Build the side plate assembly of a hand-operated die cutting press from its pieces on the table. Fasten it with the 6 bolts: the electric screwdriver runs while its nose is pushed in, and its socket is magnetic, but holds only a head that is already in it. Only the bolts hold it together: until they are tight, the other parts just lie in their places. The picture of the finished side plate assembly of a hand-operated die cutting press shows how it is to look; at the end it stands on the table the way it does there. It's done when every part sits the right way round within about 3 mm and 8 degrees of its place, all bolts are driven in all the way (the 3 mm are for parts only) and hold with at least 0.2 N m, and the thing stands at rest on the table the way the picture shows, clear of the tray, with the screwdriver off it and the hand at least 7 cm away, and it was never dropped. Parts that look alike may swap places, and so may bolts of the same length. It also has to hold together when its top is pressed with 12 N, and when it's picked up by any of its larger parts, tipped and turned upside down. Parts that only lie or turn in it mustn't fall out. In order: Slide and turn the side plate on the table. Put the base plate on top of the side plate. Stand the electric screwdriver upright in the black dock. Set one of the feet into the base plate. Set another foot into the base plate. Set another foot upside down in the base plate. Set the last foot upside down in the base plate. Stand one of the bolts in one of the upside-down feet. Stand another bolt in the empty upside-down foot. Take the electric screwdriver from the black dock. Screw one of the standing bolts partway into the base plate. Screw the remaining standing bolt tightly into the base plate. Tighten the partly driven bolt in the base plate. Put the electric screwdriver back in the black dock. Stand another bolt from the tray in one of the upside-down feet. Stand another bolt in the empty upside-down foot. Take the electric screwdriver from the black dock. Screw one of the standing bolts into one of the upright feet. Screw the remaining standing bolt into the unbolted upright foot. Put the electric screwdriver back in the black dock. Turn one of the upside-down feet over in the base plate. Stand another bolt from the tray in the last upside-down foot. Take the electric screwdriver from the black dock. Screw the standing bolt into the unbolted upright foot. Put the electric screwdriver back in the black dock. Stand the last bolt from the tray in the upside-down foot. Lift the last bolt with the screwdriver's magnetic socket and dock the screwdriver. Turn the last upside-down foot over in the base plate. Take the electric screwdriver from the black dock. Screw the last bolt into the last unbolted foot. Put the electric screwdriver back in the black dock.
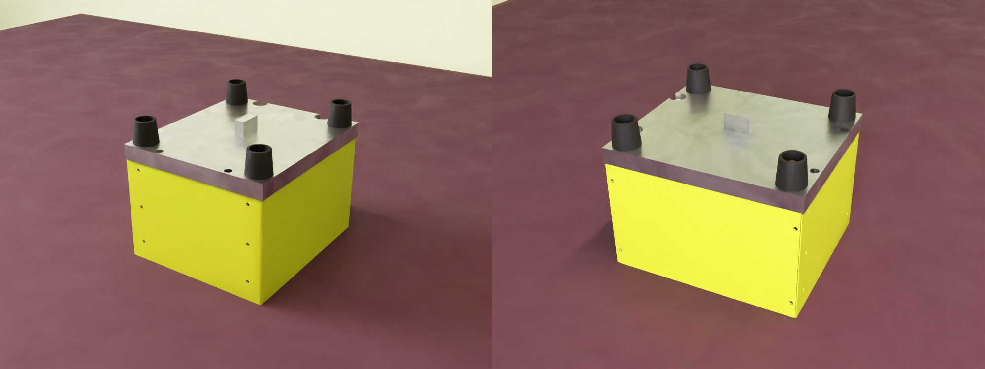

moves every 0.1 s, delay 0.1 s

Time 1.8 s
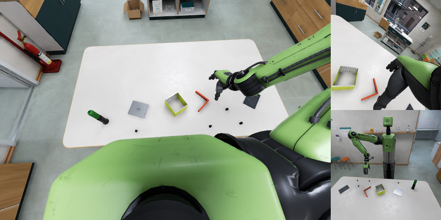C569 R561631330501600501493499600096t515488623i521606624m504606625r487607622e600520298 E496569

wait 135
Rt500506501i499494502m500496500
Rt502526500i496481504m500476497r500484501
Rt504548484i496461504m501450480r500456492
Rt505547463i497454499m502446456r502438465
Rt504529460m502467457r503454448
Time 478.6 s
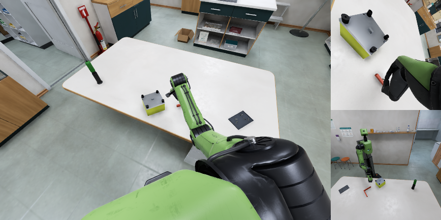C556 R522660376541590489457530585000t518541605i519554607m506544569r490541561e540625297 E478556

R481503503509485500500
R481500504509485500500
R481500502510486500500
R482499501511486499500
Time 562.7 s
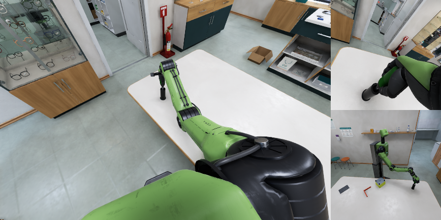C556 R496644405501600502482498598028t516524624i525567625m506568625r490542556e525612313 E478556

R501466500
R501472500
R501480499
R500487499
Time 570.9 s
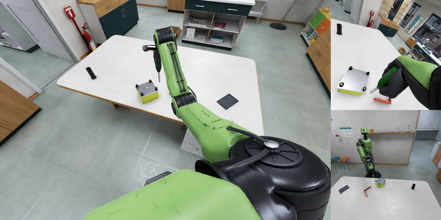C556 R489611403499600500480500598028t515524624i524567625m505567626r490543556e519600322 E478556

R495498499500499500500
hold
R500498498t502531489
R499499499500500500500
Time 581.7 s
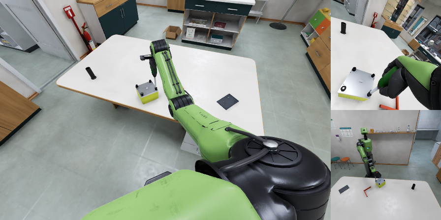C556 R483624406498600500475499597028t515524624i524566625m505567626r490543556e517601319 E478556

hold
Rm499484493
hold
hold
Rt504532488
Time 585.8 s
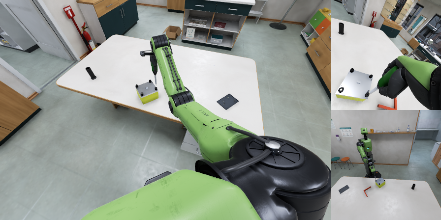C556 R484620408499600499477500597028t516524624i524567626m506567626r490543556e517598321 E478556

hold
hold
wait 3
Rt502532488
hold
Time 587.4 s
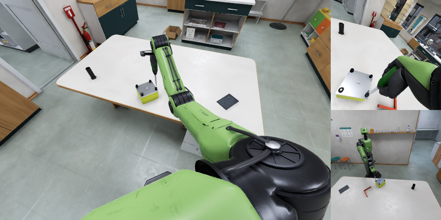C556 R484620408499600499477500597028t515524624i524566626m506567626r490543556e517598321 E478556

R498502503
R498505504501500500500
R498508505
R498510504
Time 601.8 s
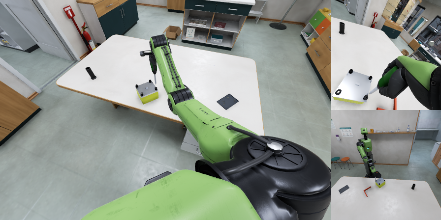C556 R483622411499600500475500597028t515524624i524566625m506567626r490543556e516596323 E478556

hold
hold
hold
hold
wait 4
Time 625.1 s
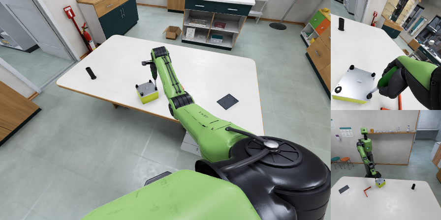C556 R483634411498600501476498597028t516524624i524566625m506567626r490543556e517601321 E478556

hold
hold
hold
hold
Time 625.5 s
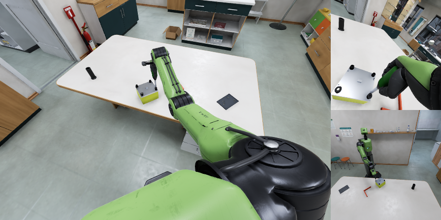C556 R483634411498600501476498597028t516524624i524566625m506567626r490543556e517601321 E478556

hold
hold
hold
hold
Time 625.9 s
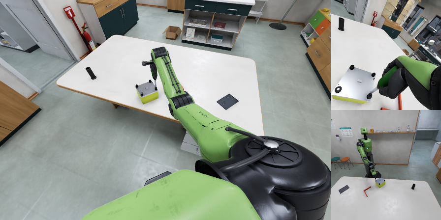C556 R483634411498600501476498597028t516524624i524566625m506567626r490543556e517601321 E478556

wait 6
R500501499
R501498500
Rt505532488
R500499500
hold
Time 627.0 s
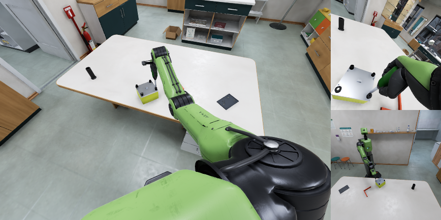C556 R483634411499600501476499597028t516524624i524566625m506567626r490543556e517600320 E478556

Rt503532488
hold
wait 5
Rt502532488
hold
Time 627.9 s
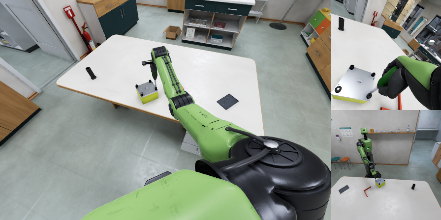C556 R483634411499600501476499597028t517524624i524566625m506567626r490543556e517601320 E478556

hold
hold
hold
R499498500
R499497500
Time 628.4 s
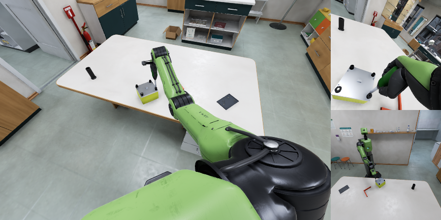C556 R483634411499600501476499597028t516524624i524566625m506567626r490543556e517601320 E478556

R499495500
R500493500
R500490501500500500500
R500487501
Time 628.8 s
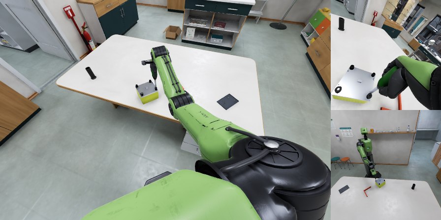C556 R483633411499600501476499597028t516524624i524566625m506567626r490543556e517600320 E478556

R500486500499501500500
R500484500
R500483500
R500483499
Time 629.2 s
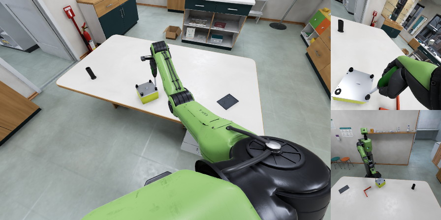C556 R483628411498600500476500597028t516524624i524566625m506567626r490543556e516598322 E478556

R501487499
R501492499
R500496500
hold
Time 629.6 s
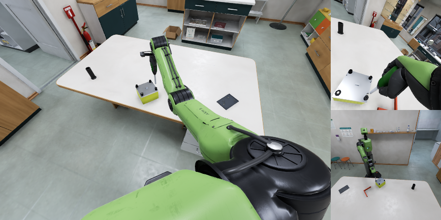C556 R483623411499600500476500597028t516524624i524566625m506567626r490543556e516596323 E478556

hold
R500498499
hold
hold
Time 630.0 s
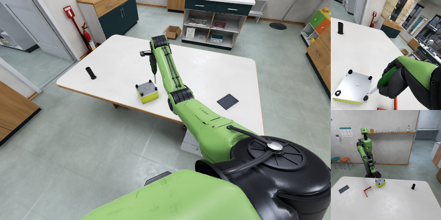C556 R483622411499600500476500597028t516524624i524566625m506567626r490543556e516596323 E478556

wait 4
Rt502532488
hold
hold
hold
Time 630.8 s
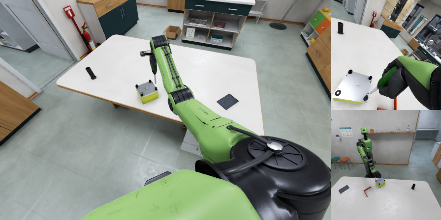C556 R483622411499600500476500597028t515524624i524566625m506567626r490543556e516596323 E478556

Rt503532489
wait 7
Rt504532488
hold
hold
hold
hold
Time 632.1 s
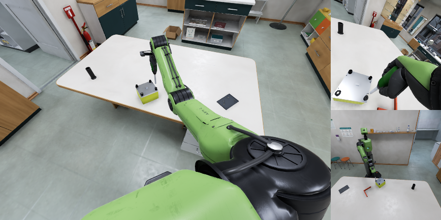C556 R483622411499600500476500597028t515524624i524566625m506567626r490543556e516596323 E478556

hold
hold
hold
hold
hold
hold
hold
hold
hold
hold
hold
hold
hold
hold
hold
hold
hold
Rt504532488
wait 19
Rt504532488
hold
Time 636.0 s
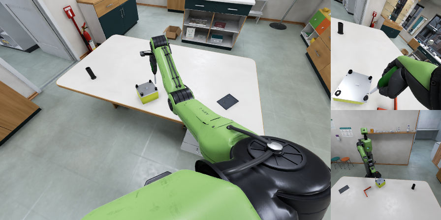C556 R483622411499600500476500597028t516524624i524566625m506567626r490543556e516596323 E478556

hold
hold
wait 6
R495498496500498500500
R488498492500496500500
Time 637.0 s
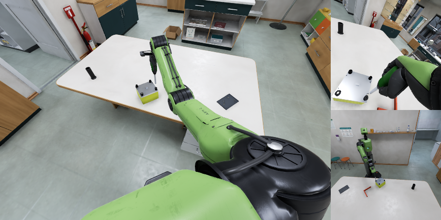C556 R483622411499600500476500597028t516524624i524566625m506567626r490543556e516596323 E478556

R476498485500492500500
R464496479500489500500
R458495474501487500500
R459494472501487500500
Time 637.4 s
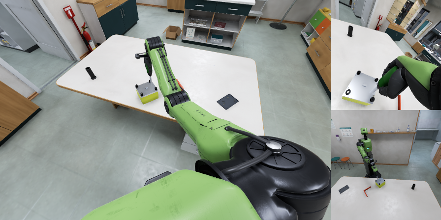C556 R473622405499600500466500594028t516524624i524566625m506567626r490543556e511598320 E478556

R468495475500489500500
R478495482500492500500
R488497489500496500500
R495498495
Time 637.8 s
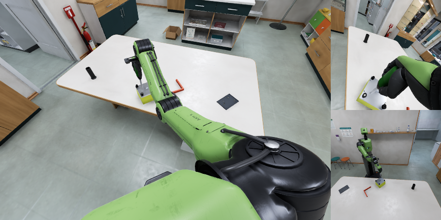C556 R460620396499600500451499587028t516524624i524566625m506567626r490543556e504600316 E478556

hold
R499498500500500500500
hold
hold
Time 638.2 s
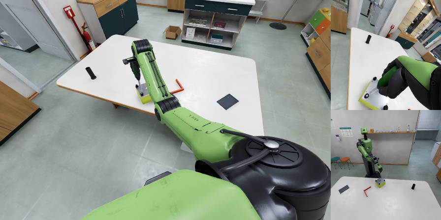C556 R459620395498600500450499587028t516524624i524566625m506567626r490543556e503600315 E478556

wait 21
R500500499
R500502498
R500505497t503532488
R500509495500499500500
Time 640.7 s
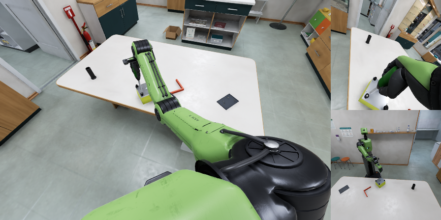C556 R458621395498600500450499587028t516524624i524566625m506567626r490543556e503600315 E478556

R501511494
R501509495t503532489
R500506498
R500504499
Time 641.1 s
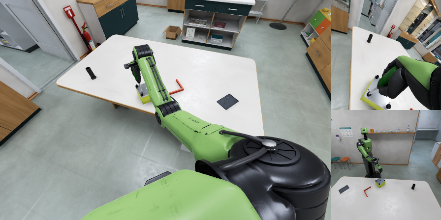C556 R459625393498600500449499586028t516524624i524566625m506567626r490543556e504603312 E478556

hold
hold
hold
hold
hold
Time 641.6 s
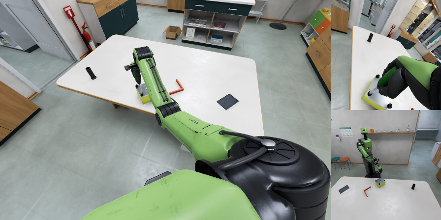C556 R459627393498600500449499586028t516524624i524566625m506567626r490543556e504604312 E478556

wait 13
Rt502532488
hold
hold
R500500500
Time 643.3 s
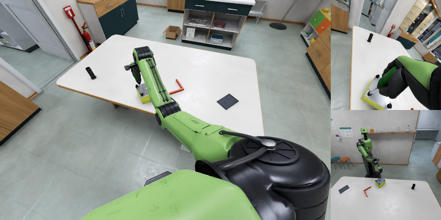C556 R459627393498600500449499586028t515524624i524566625m506567626r490543556e504604312 E478556

R500502501
R500503501
hold
Rt504532488
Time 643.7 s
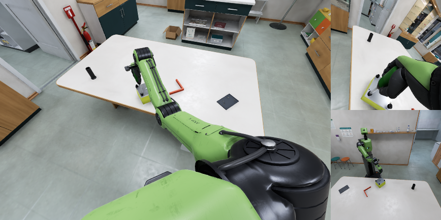C556 R459628393499600500449499586028t515524624i524566625m506567626r490543556e504604312 E478556

R501499499
R501501499
R500502500
R500502500
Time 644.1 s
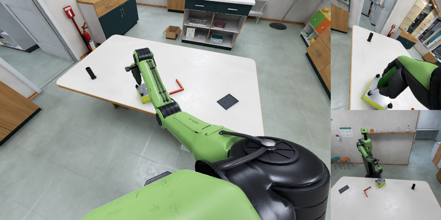C556 R459628393499600500449499586028t515524624i524566625m506567626r490543556e504604312 E478556

R500503500
R500505500
R500507500
R500508500
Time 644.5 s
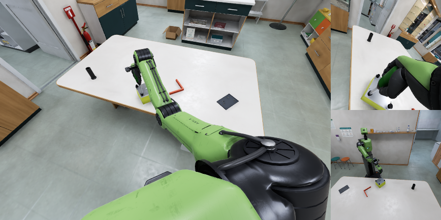C556 R459629394498600500449499586028t515524624i524566625m506567626r490543556e504604312 E478556

hold
R500503499t504532489
R501499499
R501499499
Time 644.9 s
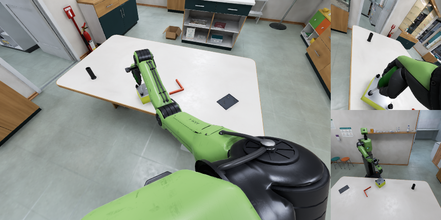C556 R458629394498600500449499586028t515524624i524566625m506567626r490543556e504604312 E478556

Rt505532489
R500500500
hold
hold
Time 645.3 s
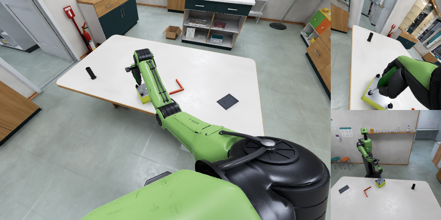C556 R459629393499600500449499586028t516524624i524566625m506567626r490543556e504604312 E478556

hold
R499499500
R499497500500499499500
R499494500
R500490500
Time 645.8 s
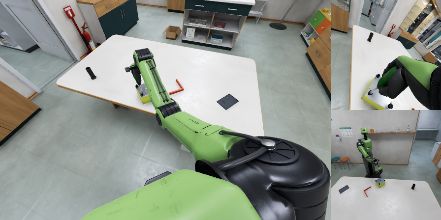C556 R459629393499600500449500586028t516523624i524566625m506567626r490543556e504604312 E478556

R500487500
R501488500
R501492500t503532488
R500495500
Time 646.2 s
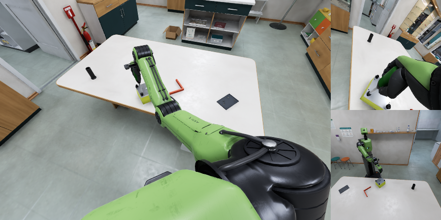C556 R459625393499600500448500586028t516523624i524566625m506567626r490543556e504603313 E478556

hold
hold
hold
hold
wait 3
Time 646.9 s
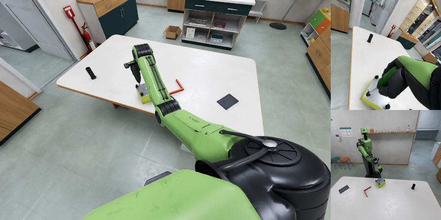C556 R459624393499600500449500586028t516524624i524566625m506567626r490543556e504602313 E478556

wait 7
Rt502532488
hold
R500498499
R500496499
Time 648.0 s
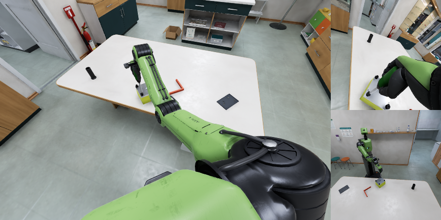C556 R459624393499600500449500586028t515524624i524566625m506567626r490543556e504602313 E478556

R500493499
R500490501
R500490502
R501492504
